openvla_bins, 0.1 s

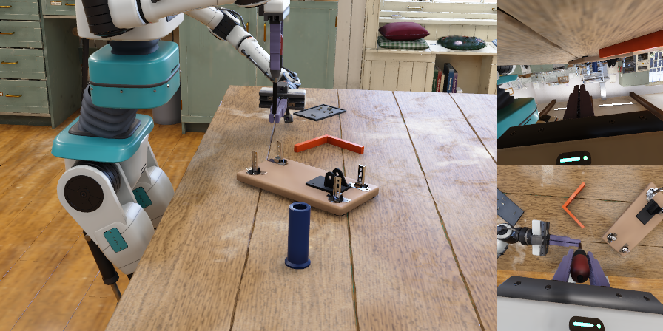R 72 -263 1722, 0 93 37, -18 36 -91, 33. L 70 -129 1787, -19 44 -88, 98 8 -17, 3. Base. Camera 619, 1 -93 -36

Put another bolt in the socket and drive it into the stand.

128 129 128 128 128 128 0 128 128 128 128 128 128 11 128 128 128
